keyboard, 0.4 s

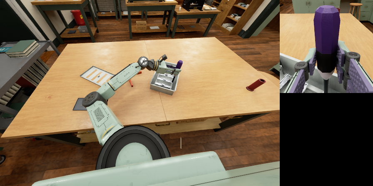R 254 427 512, 97 24 4, 4 0 -100, 30. Base. Head -8 54. Camera 1327, 0 81 59, 100 0 0

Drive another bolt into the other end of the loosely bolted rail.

> s1 x30
